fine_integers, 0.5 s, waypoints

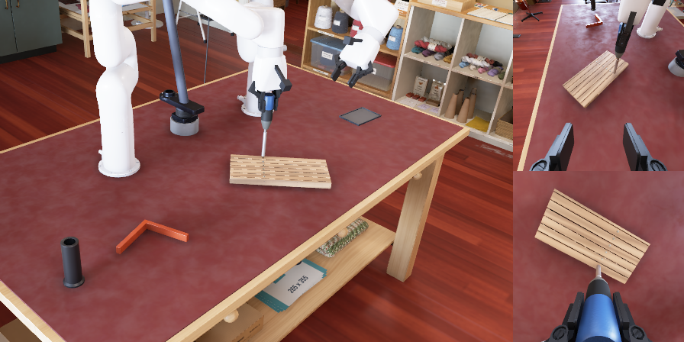R 348 19 218, 9 -3 -100, -33 -94 0, 35. L 445 283 267, -6 -70 -71, -100 8 0, 60. Camera 1329 -1255 915, -53 68 -51, 76 65 8
34801,1861,21841,30788,-5257,1393,3500,44531,28330,26738,16769,-18286,6933,6032

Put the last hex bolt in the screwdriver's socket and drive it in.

34803,1947,20776,30792,-5248,1379,75,44527,28326,26742,16768,-18287,6932,6032
